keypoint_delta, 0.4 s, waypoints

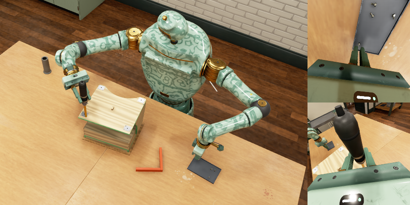R -215 1113 973, 49 44 -76, -84 -1 -54, 31. L 341 1410 890, -3 100 2, -52 1 -85, 7. Camera 1442, 6 75 66, 100 -8 0

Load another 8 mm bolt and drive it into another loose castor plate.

R508481499493502497510503507 L499500499498501497503501505
